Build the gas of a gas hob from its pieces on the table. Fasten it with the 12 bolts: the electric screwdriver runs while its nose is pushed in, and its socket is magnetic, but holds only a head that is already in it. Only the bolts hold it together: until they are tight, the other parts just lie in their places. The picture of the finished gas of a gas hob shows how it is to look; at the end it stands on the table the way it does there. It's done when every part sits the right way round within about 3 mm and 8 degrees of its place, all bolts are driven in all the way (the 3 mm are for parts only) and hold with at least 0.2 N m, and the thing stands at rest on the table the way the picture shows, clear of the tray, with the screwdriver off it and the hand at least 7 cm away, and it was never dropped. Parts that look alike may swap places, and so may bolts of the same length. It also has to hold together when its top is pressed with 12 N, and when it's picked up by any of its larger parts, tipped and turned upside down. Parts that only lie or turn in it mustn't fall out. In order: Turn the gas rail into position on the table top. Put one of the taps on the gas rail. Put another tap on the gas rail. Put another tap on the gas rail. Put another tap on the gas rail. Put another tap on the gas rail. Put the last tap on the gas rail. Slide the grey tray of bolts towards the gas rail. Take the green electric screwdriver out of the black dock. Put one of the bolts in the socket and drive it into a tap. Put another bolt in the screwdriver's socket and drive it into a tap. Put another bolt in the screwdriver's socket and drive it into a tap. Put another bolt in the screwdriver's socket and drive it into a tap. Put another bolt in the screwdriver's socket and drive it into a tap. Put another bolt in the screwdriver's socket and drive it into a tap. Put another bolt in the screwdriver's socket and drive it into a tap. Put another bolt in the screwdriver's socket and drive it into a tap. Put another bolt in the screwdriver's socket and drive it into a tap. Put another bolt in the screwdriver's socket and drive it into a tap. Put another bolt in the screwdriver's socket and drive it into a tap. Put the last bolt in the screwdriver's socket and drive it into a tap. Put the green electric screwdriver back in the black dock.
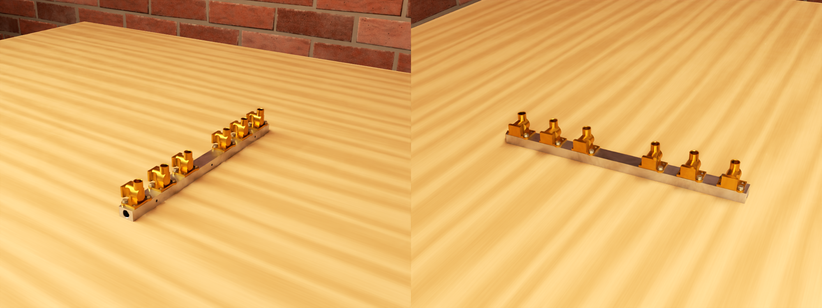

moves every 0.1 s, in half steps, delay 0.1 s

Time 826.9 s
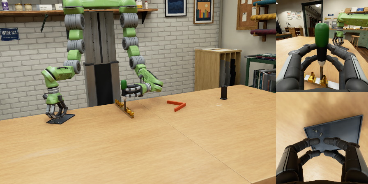C515 R382615572505600497546500589007t518488630i518512630m482512631r482488631e388554651 L477588596422498438438501578021t519518645i518481645m482481645r482519645e496557698

L498506506i498543473m498543473r498456471
L499506504i498543473m498543473r498456471
L499508504i498543473m498543473r498456471
Li498543473m498543474r498456471
L500508504i498543473m498543474r498456471
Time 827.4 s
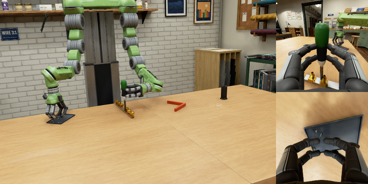C515 R382615572505600497546500589007t518488630i518512630m482512631r482488631e388554651 L477588596422498438438501578021t519518645i518481645m482481645r482519645e496557698

Li498543473m498543473r498456471
Li498543473m498543473r498456471
Li498543473m498543473r498456471
Li498543473m498543474r498456471
Li498543473m498543474r498456471
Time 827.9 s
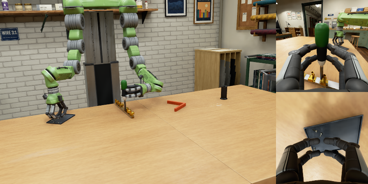C515 R382615572505600497546500589007t518488630i518512630m482512631r482488631e388554651 L478588596422497438438501578021t519518645i518481645m482481645r482519645e496557698

Li498543473m498543474r498456471
Li498543473m498543473r498456471
Li498543473m498543473r498456471
Li498543473m498543473r498456471
L499506504i498542474m498542474r498455470
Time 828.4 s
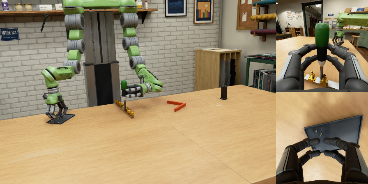C515 R382615572505600497546500589007t518488630i518512630m482512631r482488631e388554651 L478588596422497437437501578021t519519646i518482644m482482644r482520646e496557698

Lt500467481i498540476m498540476r498454468
Li498541476m498541476r498454469
Lt500468482i498542475m498541476r498455469
Li498543474m498542474r499455470
Li498544473m498543474r499456471
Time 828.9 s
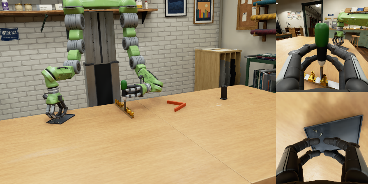C515 R382615572505600497546500589007t518488630i518512630m482512631r482488631e388554651 L478588596422498438438501578021t520518645i518481645m482481645r482519645e496557698

Li498544473m498543474r499456471
Li499544473m499543474r499456471
Li499544473m499543474r499456471
Li499544473m499543474r499456471
Li499544473m499543474r499456471
Li499544473m499543474r499456471
Li499544473m499543474r499456471
Li499544473m499543474r499456471
Li499544473m499543474r499456471
Li499544473m499543474r499456471
L499502504i499544473m499543474r499456471
L499496502i499544473m499543474r499456471
L501494498504500501500i499544473m499543474r499456471
L504496491511500504500i499544473m499543474r499456471
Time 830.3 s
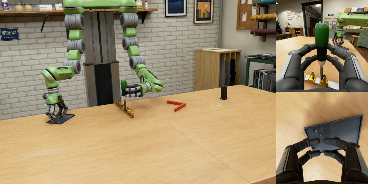C515 R382615572505600497546500589007t518488630i518512630m482512631r482488631e388554651 L478588596422498438438501578021t520518645i518481645m482481645r482519645e496557698

L507496483519500507500i499544473m499543474r499456471
L511498478525500512500t499469483i499544473m499543474r499456471
L514500475529500514500i499543473m499543474r499456471
L514500475529500514500i499543473m499543474r499456471
L511502478526500510500i499543473m499543474r499456471
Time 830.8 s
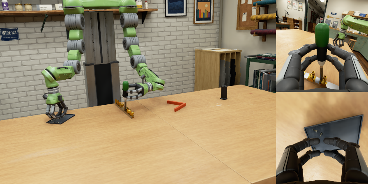C515 R382615572505600497546500589007t518488630i518512630m482512631r482488631e388554651 L480588589421505438439476576021t519518645i518481645m482480645r482518645e499554692

L509502482520500508500i499543473m499543473r499456471
L504494491513500505500i499543473m499544473r499456471
L501478498i499543473m499543473r499456471
L497460503498498499500i499543473m499544473r499457471
L494448504496498499500i499544473m499544473r499456471
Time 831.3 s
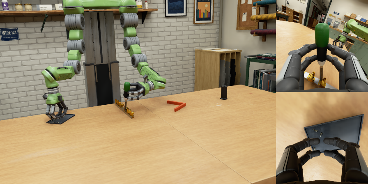C515 R382615572505600497546500589007t518488630i518512630m482512631r482488631e388554651 L481586587421508439440466573021t519518645i518481645m482480645r482518645e500552689

L480442503491496496500i499544473m499544473r499456471
L459442501484490492500i499544473m499544473r499456471
L444446502478488489500i499544473m499544473r499456471
L439446502475486488500i499544473m499544473r499456471
L442450501475486488500i499544473m499544473r499456471
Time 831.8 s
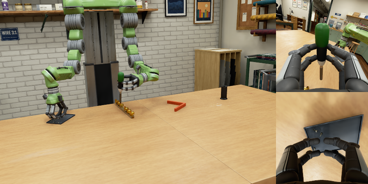C515 R382615572505600497546500589007t518488630i518512630m482512631r482488631e388554651 L472572586426505433433480571021t519518645i518481645m482480645r482518645e493554699

L448458501478488489500i499544473m499544473r499456471
L456466502482490491500i499544473m499544473r499456471
L463472501484492492500i499543473m499543473r499456471
L471478502487494495500i499543473m499543473r499456471
L482484502491496496500i499544473m499544473r499456471
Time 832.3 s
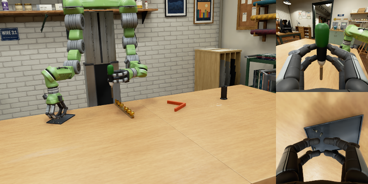C515 R382615572505600497546500589007t518488630i518512630m482512631r482488631e388554651 L459562585434499425425499566021t519518645i518481645m482480645r482518645e487556708

L490490503i499544473m499544473r499456471
L497494503i499544473m499544473r499456471
Li499543473m499544473r499456471
Li499543473m499544473r499456471
Li499544473m499544473r499456471
Li499544473m499544473r499456471
Li499544473m499544473r499456471
Li499544473m499544473r499456471
Li499544473m499544473r499456471
Li499544473m499544473r499456471
Li499544473m499544473r499456471
Li499544473m499544473r499456471
Li499544473m499544473r499456471
Li499544473m499544473r499456471
Li499544473m499544473r499456471
Li499544473m499544473r499456471
Li499544473m499544473r499456471
Li499544473m499544473r499456471
Li499544473m499544473r499456471
Li499544472m499544473r499456471
Li499544472m499544473r499456471
Li499544473m499544473r499456471
Li499544473m498544473r499456471
Li498544473m498544473r499456471
Li498544473m498544473r499456471
Li498544473m498544473r499456471
Li498544473m498544473r498456471
Li498544473m498544473r498456471
Li498544473m498544473r498456471
Li498544473m498544473r498456471
Li498544473m498544473r498456471
Li498544472m498544472r498456471
Li498544472m498544472r498456471
Li498544473m498544473r498456471
Li498544473m498544473r498456471
Li498544472m498544472r498456471
Li498544472m498544472r498456471
Li498544472m498544472r498456471
Li498544473m498544473r498456471
Li498544473m498544473r498456471
Li498544472m498544472r498456471
Li498544472m498544472r498456471
Li498544472m498544472r498456471
Li498544472m498544472r498456471
Lt501470483i498544472m498544472r498456471
Li498544472m498544472r498456471
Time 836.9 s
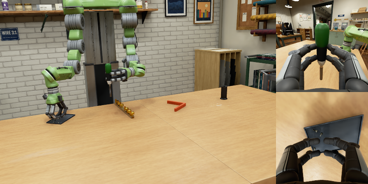C515 R382615572505600497546500589007t518488630i518512630m482512631r482488631e388554651 L458561585435499424424501565021t519518645i518481645m482481645r482518645e486556709

Li498544472m498544472r498456471
Li498544472m498543473r498456471
Lt499470484i498544472m498543473r498456471
Li498544472m498544473r498456471
Li498544472m498544472r498456471
Li498544472m498544472r498456471
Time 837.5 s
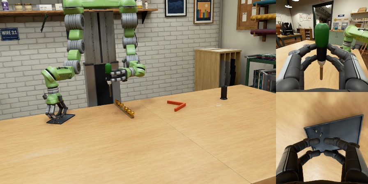C515 R382615572505600497546500589007t518488630i518512630m482512631r482488631e388554651 L458561585435499424424501565021t519518645i518481645m482481645r482518645e486556709

Li498544472m498544472r498456471
Li498544472m498544472r498456471
Li498544472m498544472r498456471
Li498544472m498544472r498456471
R497506503 Li498544472m498544472r498456471
R492516503 Li498544472m498544472r498456471
R492522503 Li498544472m498544472r498456471
R494520504 Li498544472m498544472r498456471
R499516504 Li498544472m498544472r498456471
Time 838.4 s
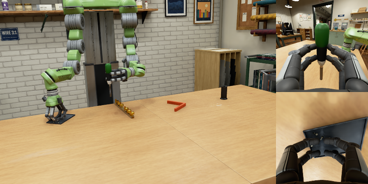C515 R381619572505600497546500589007t518488630i518512630m482512631r482488631e388554651 L458561585435499424424501565021t519518645i518481645m482481645r482518645e486556709

R501512503 Li498544472m498544472r498456471
R503510503 Li498544472m498544472r498456471
Li498544472m498544472r498456471
Rt500499502i500501502 Li498544472m498544472r498456471
Li498544472m498544472r498456471
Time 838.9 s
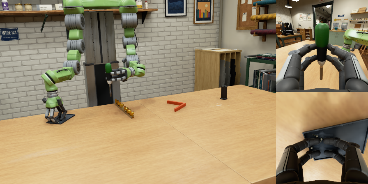C515 R381620572504600497546501589006t518489629i518511629m482512631r482488631e388554651 L458561586435498424424501565021t519518645i518481645m482481645r482518645e486556709

Rt500498503i500502503 Li498544472m498544472r498456471
Li498544472m498544472r498456471
Li498544472m498544472r498456471
Rt500503502i500497502m500495500r500505500 Li498544472m498544472r498456471
Rt500503501i500496501 Li498544472m498544472r498456471
Rt500503501m500495500r500505500 Li498544472m498544472r498456471
Rt500503501i500496501m500495500r500505500 Li498544472m498544472r498456471
Li498544472m498544472r498456471
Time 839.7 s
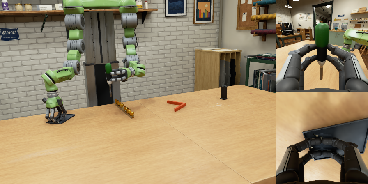C515 R381620572504600497546501589000t518493629i518507629m482507631r482493631e388554650 L458561585435499424424501565021t519518645i518481645m482481645r482518645e486556709

Rt500498501i500501501m500499499r500501499 Li498544472m498544472r498456471
R500504504t500500499i500497499m500496497r500504497 Li498544472m498544472r498456471
R502498505t500502498i500495497m500493495r500507495 Li498544472m498544472r498456471
R501488503 Li498544472m498544472r498456471
R502478501t500504498i500494497m500492495r500508495 Li498544472m498544472r498456471
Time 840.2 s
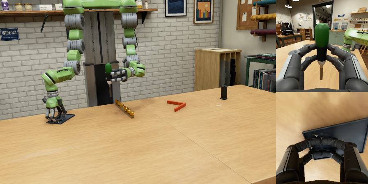C515 R381620572504600497546500589000t518493629i518506629m482506630r482494630e388554651 L458561585435499424424501565021t519518645i518481645m482481645r482518645e486556709

R502474501 Li498544472m498544472r498456471
R501476503r500508495 Li498544472m498544472r498456471
R499482502t500504498i500493496 Li498544472m498544472r498456471
R500490500 Li498544472m498544472r498456471
Rm500492496 Li498544472m498544472r498456471
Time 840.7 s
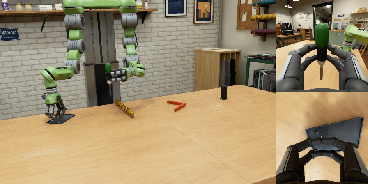C515 R381615572505600497546501589000t518493629i518506630m482506630r482494630e388554651 L458561585435499424424501565021t519518645i518481645m482481645r482518645e486556709

Li498544472m498544472r498456471
Li498544472m498544472r498456471
R500498504 Li498544472m498544472r498456471
Li498544472m498544472r498456471
Li498544472m498544472r498456471
Li498544472m498544472r498456471
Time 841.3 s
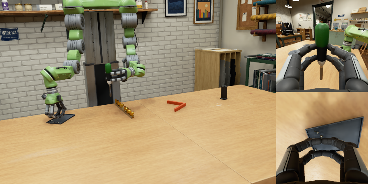C515 R381615572505600497546500589000t518493630i518506630m482506630r482494630e388554651 L458561585435499424424501565021t519518645i518481645m482481645r482518645e486556709

Li498544472m498544472r498456471
R501496503 Li498544472m498544472r498456471
R503486503498502499500 Li498544472m498544472r498457471
R505476504499506497500 Li498544472m498544472r498457471
R513478505501516492500 Li498544472m498544472r498456471
R521488506506526485500 Li498544472m498544472r498457471
R524494505505530481500 Li498544472m498544472r498457471
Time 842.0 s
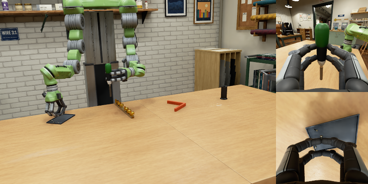C515 R382611572507600497551499586000t518493630i518506630m482506630r482494630e388553651 L458561585435499424424501565021t519518645i518481645m482481645r482518645e486556709

R521494506505532481500 Li498544472m498544472r498457471
R522496509505532483500 Li498544472m498544472r498457471
R525494508505532483500 Li498544472m498544472r498457471
R527494508505532483500 Li498544472m498544472r498457471
R526494510504532480500 Li498544472m498544472r498457471
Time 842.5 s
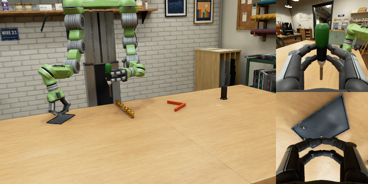C515 R389610574522597497572486568000t518493630i518506630m482506630r482494630e387552652 L458561585435499424424501565021t519518645i518481645m482481645r482518645e486556709

R528494511505532481500 Li498544472m498544472r498457471
R529494509505532481500 Li498544472m498544472r498457471
R529496509505532481500 Li498544472m498544472r498457471
R527496508507530481500 Li498544472m498544472r498457471
R525496508507530481500 Li498544472m498544472r498457471
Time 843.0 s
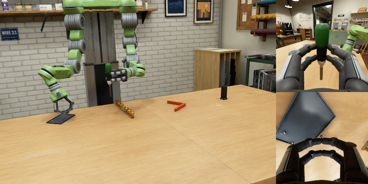C515 R396609576537592493585469544000t518493630i518506630m482506630r482494630e387553656 L458561585435499424424501565021t519518645i518481645m482481645r482518645e486556709

R527496508510530480500 Li498544472m498544472r498457471
R527494508510530480500 Li498544472m498544472r498457471
R527494508510530480500e501510513 Li498544472m498544472r498457472
R527496508512528479500 Li498544472m498544472r498457472e501494498
R529496509513528477500e502508511 Li498544472m498544472r498457472
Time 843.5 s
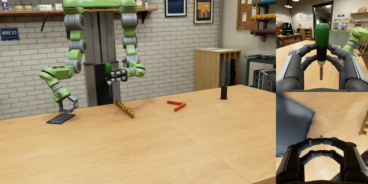C515 R404608577550586488586452516000t518493630i518506630m482506630r482494630e387554660 L458561585435499424424501565021t519518645i518481645m482481645r482518645e486556709

R527494508512528479500 Li498544472m498544472r498457472e501492498
R526498510514526480500e503510514 Li498544472m498544472r498457472
R527494508515526478500 Li498544472m498544472r498457472
R528498511515526478500 Li498544472m498544472r498457472
R527496508515524478500 Li498544472m498544472r498457472
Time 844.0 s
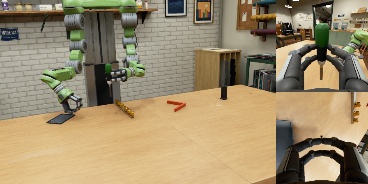C515 R411608579563577485576436488000t518493630i518506630m482506630r482494630e388556664 L458562585435499424424501565021t519518645i518481645m482481645r482518645e486556709

R527498508518524477500 Li498544472m498544472r498457472
R527498508518522477500 Li498544472m498544472r498457472
R527498508518522477500 Li498544472m498544472r498457472
R527498508520522478500 Li498544472m498544472r498457472
R526498510520520476500 Li498544472m498544472r498457472
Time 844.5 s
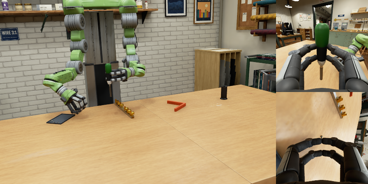C515 R419607580573565482556426463000t518493630i518506630m482506630r482494630e388557667 L458561585435499424424501565021t519518645i518481645m482481645r482518645e486556709

R526498510520520476500 Li498544472m498544472r498457472
R525498512520520476500 Li498544472m498544472r498457472
R526496510522518476500 Li498544472m498544472r498457472
R528494511522518476500 Li498544472m498544472r498457472
R527494508522516476500 Li498544472m498544472r498457472
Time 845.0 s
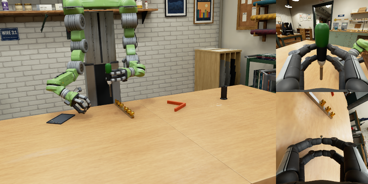C515 R426606582582552479532426440000t518493629i518506630m482506630r482494630e389557670 L458561585435499424424501565021t519518645i518481645m482481645r482518645e486556709

R527494508522514476500 Li498544472m498544472r498457472
R526494504525514475500 Li498544472m498544472r498457472
R528496506525514475500 Li498544472m498544472r498457472
R526496506525514475500 Li498544472m498544472r498457472
R526498506525512475500 Li498544472m498544472r498457472
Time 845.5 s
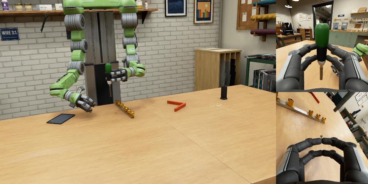C515 R434605584590537477505439421000t518493629i518506630m482506630r482494630e390558671 L458561585435499424424501565021t519518645i518481645m482481645r482518645e486556709

R526498506525510475500 Li498544472m498544472r498457472
R527496508525510475500 Li498544472m498544472r498457472
R528496511525510475500 Li498544472m498544472r498457472
R529496509525508475500 Li498544472m498544472r498457472
R529498509525508475500 Li498544472m498544472r498457472
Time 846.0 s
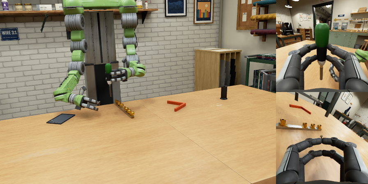C515 R441604585594522475485461409000t518493629i518506630m482506630r482494630e391559671 L458561585435499424424501565021t519518645i518481645m482481645r482518645e486556709

R528498506525508473500 Li498544472m498544472r498457472
R527498508525508473500 Li498544472m498544472r498457472
R526496506525508475500 Lt501470485i498544472m498544472r498457472
R529496507525508475500i500493495 Li498544472m498544472r498457472
R535494505521508478500 Li498544472m498544472r498457472
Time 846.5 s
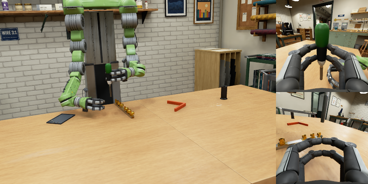C515 R449603586596506472473488405000t518493629i518506630m482506630r482494630e392559670 L458561585435499424424501565021t519518645i518481645m482481645r482518645e486556709

R539492498515506484500 Li498544472m498544472r498456472
R540490492507502492500 Li498544472m498544472r498456472
R533490492 Li498544471m498544471r498456471
R524494494 Li498544471m498544471r498456471
R511496498 Li498544472m498544472r498457472
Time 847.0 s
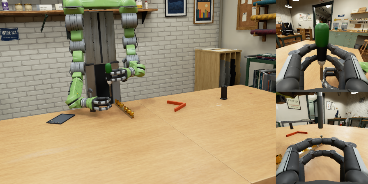C515 R458601585595500469469500405000t518493629i518506630m482506630r482494630e394559669 L458561585435499424424501565021t520518645i518481645m482481645r482518645e486556709

Li498544472m498544472r498457472
Li498544472m498544472r498456472
Li498544472m498544472r498456472
R501498503 Li498544472m498544472r498456472
Lt499470484i498544471m498544471r498456471
Li498544471m498544471r498456471
Li498544472m498544472r498457472
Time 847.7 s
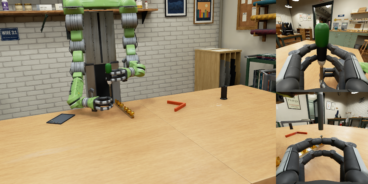C515 R459601584595500469469500405000t518493629i518506630m482506630r482494630e394559669 L458561585435499424424501565021t519518645i518481645m482481645r482518645e486556709

Li498544472m498544472r498457472
Li498544472m498544472r498457472
Li498544472m498544472r498457472
Li498544472m498544472r498457472
R501492503 Li498544472m498544472r498457472
R500484504 Li498544472m498544472r498457472
R500484504 Li498544472m498544472r498457472
R500486504 Li498544472m498544472r498457472
R501488503 Li498544472m498544472r498457472
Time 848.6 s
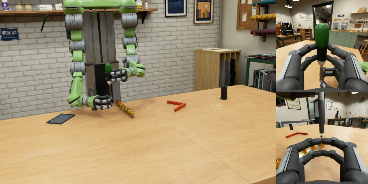C515 R459599585595500469469500405000t518493629i518506630m482506630r482494630e394559670 L458561585435499424424501565021t519518645i518481645m482481645r482518645e486556709

R499490504 Li498544472m498544472r498457472
R499490504 Li498544472m498544472r498457472
R499490502 Li498544472m498544472r498457472
R502492501 Li498544472m498544472r498457472
Rt500503499i500492495 Li498544472m498544472r498457472
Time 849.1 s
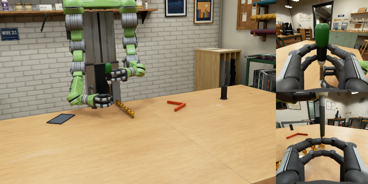C515 R459596585595500469469500405000t518493630i518506630m482506630r482494630e393559672 L458561585435498424424501565021t519518645i518481645m482481645r482518645e486556709

R503496503 Li498544471m498544471r498457472
R500496504 Li498544471m498544471r498457472
R497496503 Li498544471m498544471r498457472
R496496500 Li498544472m498544472r498457472
R498498499t500504498 Li498544472m498544472r498457472
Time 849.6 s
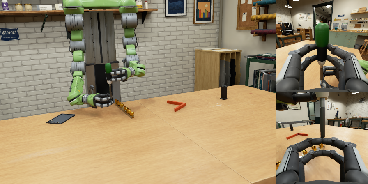C515 R459596585595500469469500405000t518493630i518506630m482506630r482494630e393559672 L458561585435499424424501565021t519518645i518481645m482481645r482518645e486556709

R501498498 Li498544472m498544472r498457472
Li498544471m498544471r498457472
R502496501 Li498544471m498544471r498457472
R501496503 Li498544471m498544471r498457472
Li498544471m498544471r498457472
Li498544471m498544471r498457472
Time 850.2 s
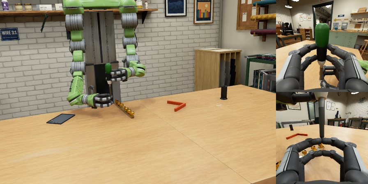C515 R459596585595500469469500405000t518493630i518506630m482506630r482494630e393559672 L458561585435499424424501565021t519518645i518481645m482481645r482518645e486556709

Li498544471m498544471r498457472
Li498544471m498544471r498457472
Li498544471m498544471r498457472
Li498544471m498544471r498457472
Li498544471m498544471r498457472
Li498544471m498544471r498457472
Li498544471m498544471r498457472
Li498544471m498544471r498457472
Li498544471m498544471r498457472
R498498499 Li498544471m498544471r498457472
R500496500 Li498544471m498544471r498457472
Li498544471m498544471r498457472
Li498544471m498544471r498457472
R499496504 Li498544471m498544471r498457472
